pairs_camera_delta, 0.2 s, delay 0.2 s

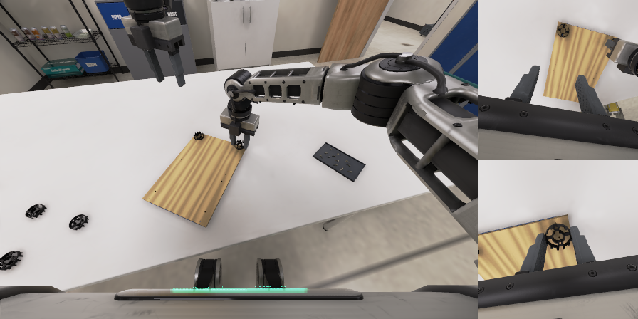R 2 -58 566, 0 61 79, 93 29 -23, 38. L -180 -212 416, 0 62 79, 93 29 -23, 56. Base. Head 0 52. Camera 450, 0 -62 -79

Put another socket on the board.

R: position x=-1 y=+8 z=+8 rotation rx=-0.5 ry=-0.4 rz=+0.3 grip=-10 | head pan=+0.1 tilt=-0.1
